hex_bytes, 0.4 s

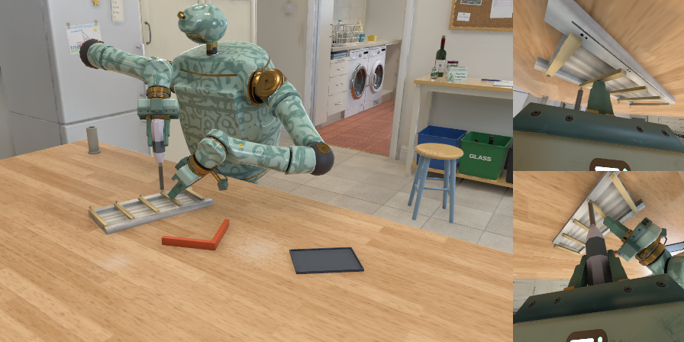R -275 347 1218, 4 85 -52, 100 0 7, 33. L -233 488 1176, -62 74 25, -38 0 -93, 0. Base. Camera 1286, 0 33 94, 100 -1 0

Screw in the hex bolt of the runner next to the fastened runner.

80E80181F800800800CA3800800800800800800FFF800800800
